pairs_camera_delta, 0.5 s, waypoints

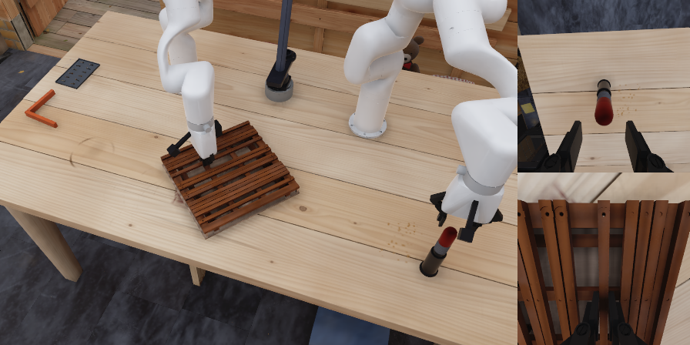R -160 -47 1393, 0 62 79, -50 -68 53, 11. L 448 109 1042, 1 62 78, -93 -28 23, 56. Camera 1122, -1 -62 -78

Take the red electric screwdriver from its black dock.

R: position x=-1 y=-10 z=-10 rotation rx=+0.1 ry=+0.0 rz=-0.1 grip=+5 | L: position x=+0 y=+0 z=+0
